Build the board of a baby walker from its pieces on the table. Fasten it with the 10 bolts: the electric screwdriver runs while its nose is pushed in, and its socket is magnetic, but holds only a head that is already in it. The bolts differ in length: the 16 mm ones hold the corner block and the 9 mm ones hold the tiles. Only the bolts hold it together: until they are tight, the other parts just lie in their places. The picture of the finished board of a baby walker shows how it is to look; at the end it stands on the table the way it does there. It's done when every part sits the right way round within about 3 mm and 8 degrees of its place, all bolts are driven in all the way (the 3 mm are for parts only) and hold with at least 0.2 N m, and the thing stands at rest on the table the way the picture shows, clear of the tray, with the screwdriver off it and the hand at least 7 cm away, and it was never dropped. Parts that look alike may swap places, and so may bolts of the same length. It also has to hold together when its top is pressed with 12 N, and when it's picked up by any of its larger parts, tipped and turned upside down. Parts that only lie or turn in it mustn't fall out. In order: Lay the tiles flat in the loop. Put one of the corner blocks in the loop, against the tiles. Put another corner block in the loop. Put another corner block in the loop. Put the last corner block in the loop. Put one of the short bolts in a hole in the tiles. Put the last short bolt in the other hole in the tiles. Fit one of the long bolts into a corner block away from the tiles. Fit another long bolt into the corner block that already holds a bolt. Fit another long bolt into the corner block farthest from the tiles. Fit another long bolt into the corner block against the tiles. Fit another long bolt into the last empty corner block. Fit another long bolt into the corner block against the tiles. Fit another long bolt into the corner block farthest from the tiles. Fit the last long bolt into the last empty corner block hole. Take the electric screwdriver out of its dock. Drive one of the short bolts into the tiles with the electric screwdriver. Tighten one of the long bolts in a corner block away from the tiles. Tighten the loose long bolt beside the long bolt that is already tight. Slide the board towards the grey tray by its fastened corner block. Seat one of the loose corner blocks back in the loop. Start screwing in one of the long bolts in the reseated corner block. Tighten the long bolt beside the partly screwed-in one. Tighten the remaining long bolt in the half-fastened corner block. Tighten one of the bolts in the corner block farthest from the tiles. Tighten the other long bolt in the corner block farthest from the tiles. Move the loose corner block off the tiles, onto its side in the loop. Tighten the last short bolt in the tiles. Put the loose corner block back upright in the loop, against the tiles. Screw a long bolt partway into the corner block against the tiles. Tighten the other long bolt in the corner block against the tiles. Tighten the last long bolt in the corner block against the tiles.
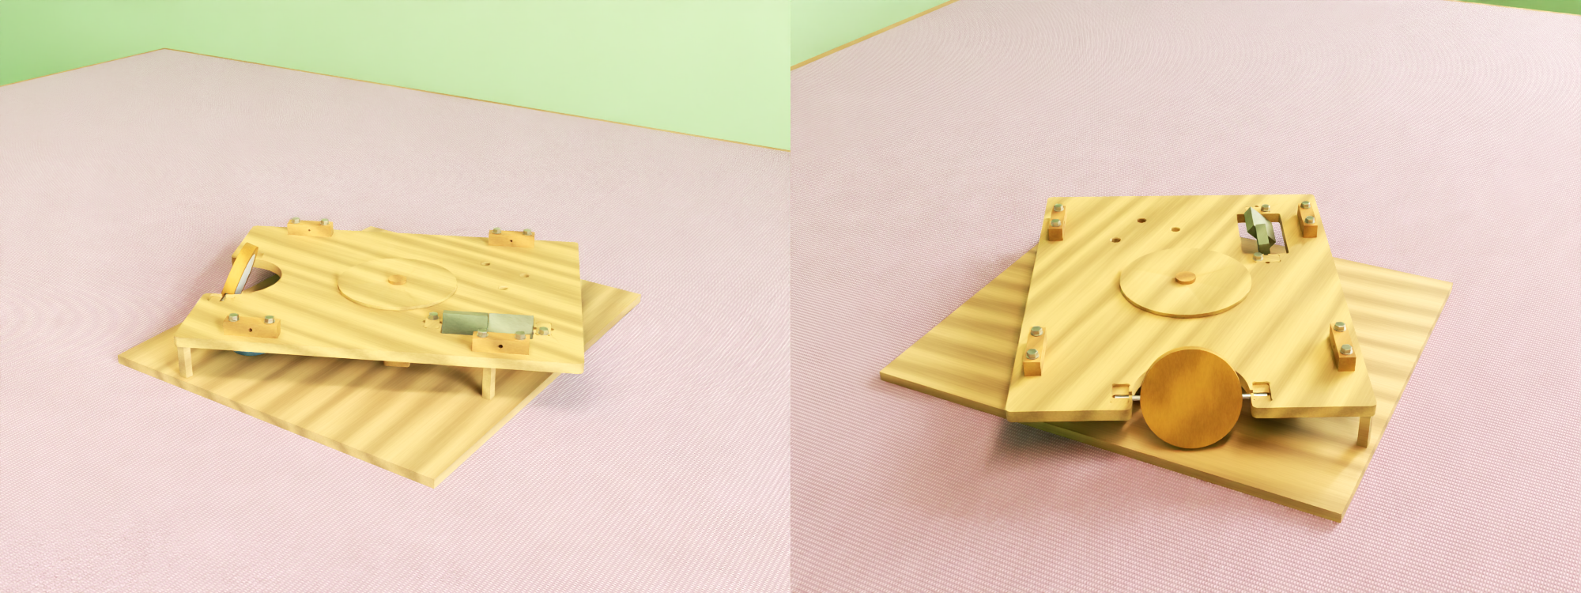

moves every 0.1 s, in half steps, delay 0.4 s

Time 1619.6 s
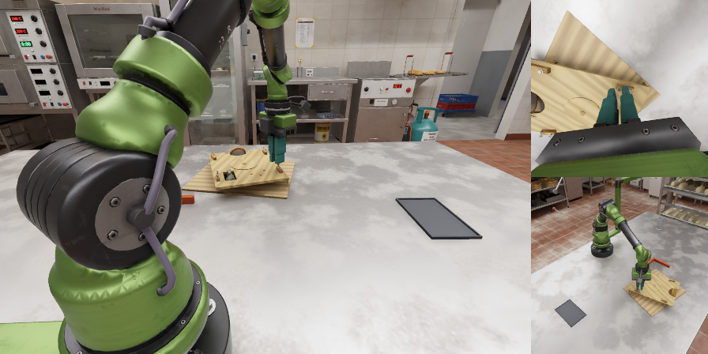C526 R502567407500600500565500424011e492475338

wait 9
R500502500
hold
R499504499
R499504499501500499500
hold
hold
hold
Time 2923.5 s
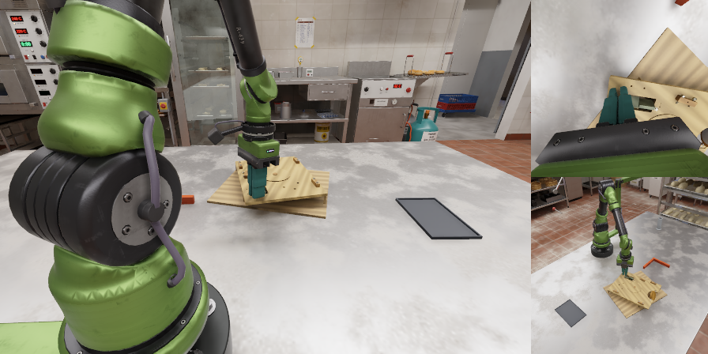C526 R489573369495600497447500585006e476458320

R500504500500510500500
hold
hold
hold
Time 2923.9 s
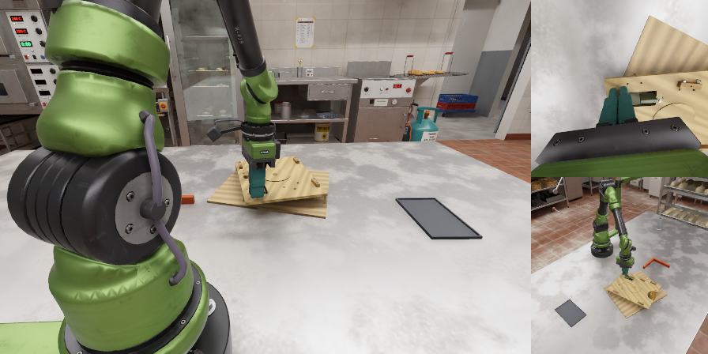C526 R489573369495600499472500596006e475458321

hold
R500500500500498500500
R500500500500492500500
R501498499500482500500
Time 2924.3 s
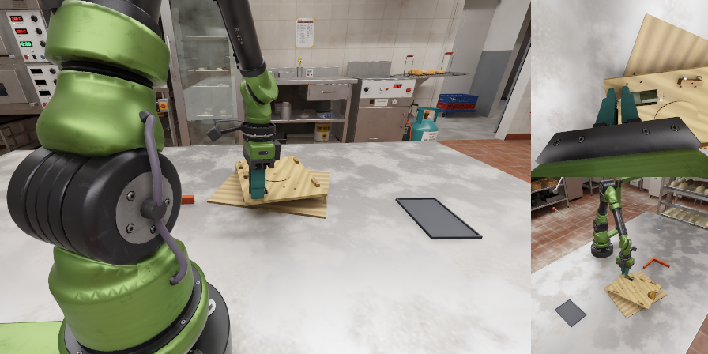C526 R489573369494600499475500597012e475458321

R501500499500472500500
R501500499500466500500
R500500497500464500500
R501498496500462500500
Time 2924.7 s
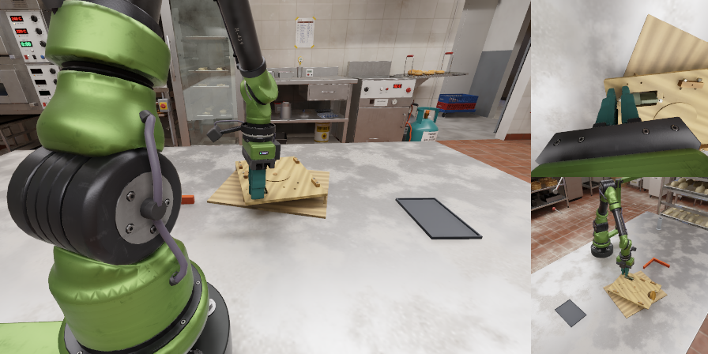C526 R489573369495600499471500596012e475458321

R501498496500462500500
R501500499500462500500
R501500499500462500500
R503500497500464500500
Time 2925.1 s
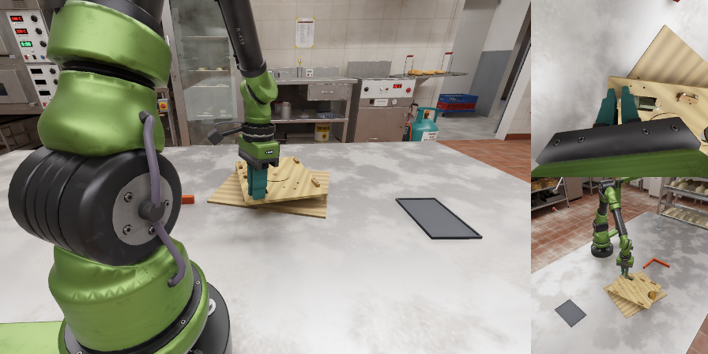C526 R489573369495600497448500586012e476458321

R503498497500464500500
R503500497500462500500
R503500500500462500500
R503500500500462500500
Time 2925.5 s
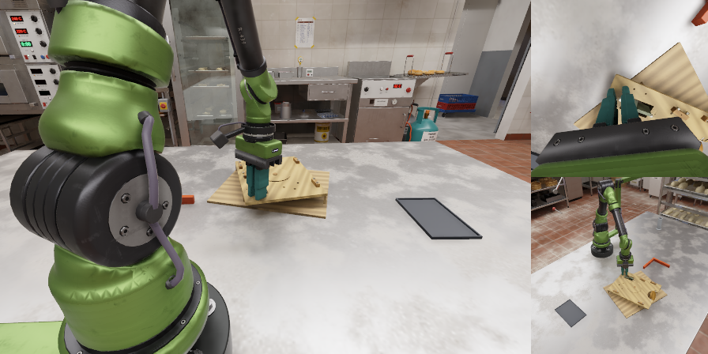C526 R489573368496600496427500568012e477458320

R503500500500462500500
R504500498500464500500
R504498498500464500500
R503498500500462500500
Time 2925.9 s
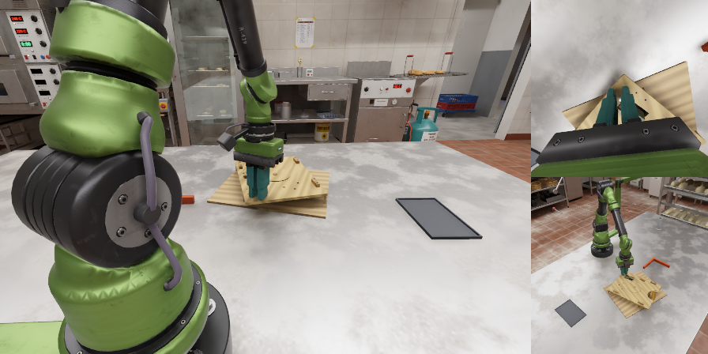C526 R490573368497600495411500545012e477458320

R501500501500462500500
R503502500500466500500
R503500500500472500500
R503500500500478500500
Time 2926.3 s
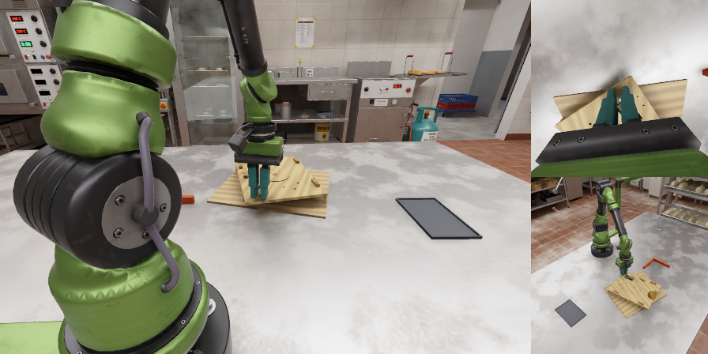C526 R491572367498600495402499519012e478458319

hold
hold
hold
hold
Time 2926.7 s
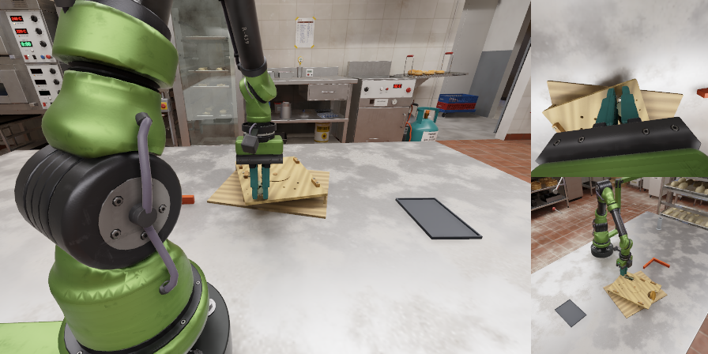C526 R491573368500600494400499495012e479458319

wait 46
R500500500500500500503
R500500500504500501500
R500502500510500501500
R500502500508500500500
R497500500506500500500
hold
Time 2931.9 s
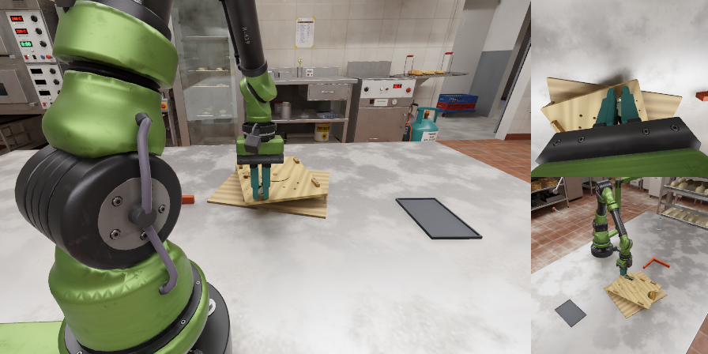C526 R491573368500600495400499493012e479458319

hold
hold
hold
hold
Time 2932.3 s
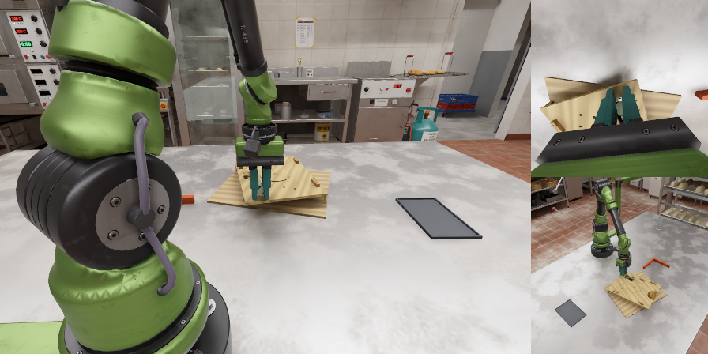C526 R491573368499600500400499493015e479457317

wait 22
R501500499
hold
hold
hold
hold
hold
R501500501500500500497
R501500501500500500496
R500500500500500500508
hold
hold
R500500500500500500497
R500500500500500500497
hold
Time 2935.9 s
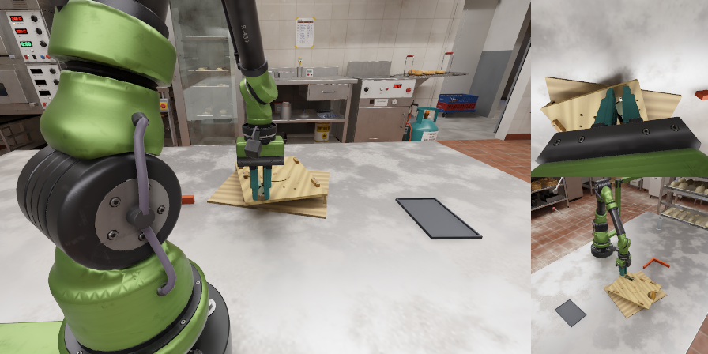C526 R492573368499600500400499493015e479457317

hold
R500500500500500500497
R500500500500500500497
hold
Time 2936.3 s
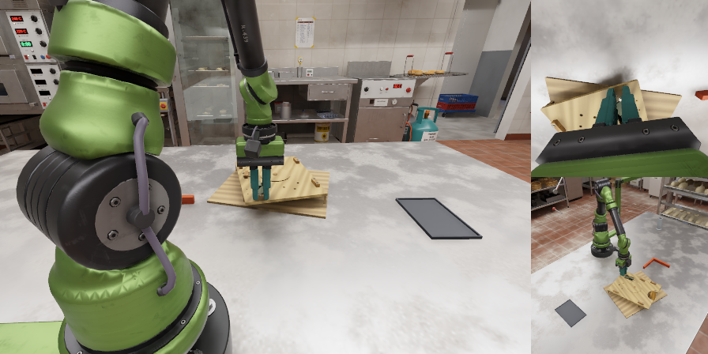C526 R491573368499600500400499493013e479457317

hold
hold
hold
hold
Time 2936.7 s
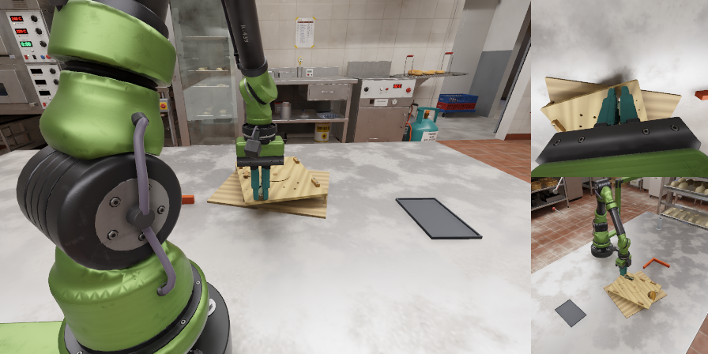C526 R491573368499600500400499493010e479457317

hold
hold
hold
hold
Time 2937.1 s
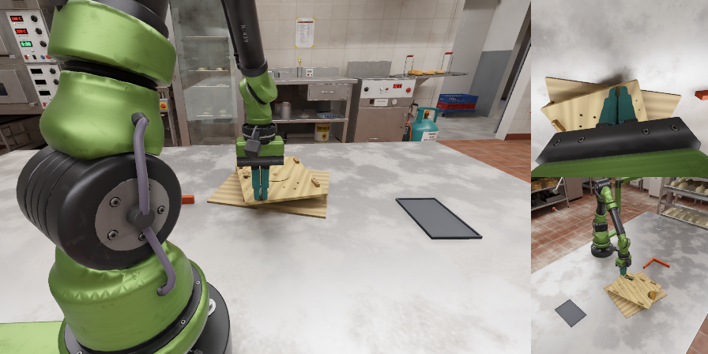C526 R491573368499600500400499493007e479457317

hold
hold
hold
hold
hold
R500500500500500500509
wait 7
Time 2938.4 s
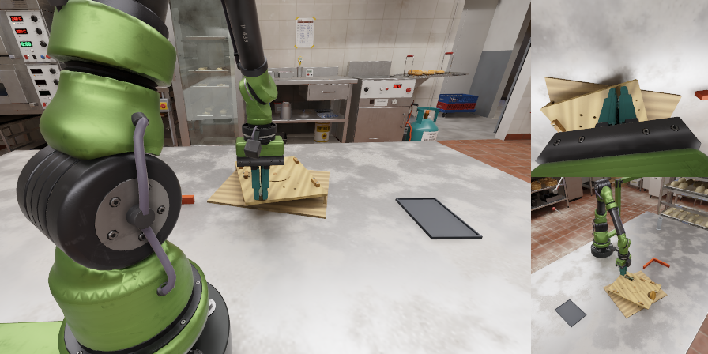C526 R491573368499600500400499493015e479457317

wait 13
R500500500500500500503
hold
R500498500
R500498500500500500497
hold
hold
hold
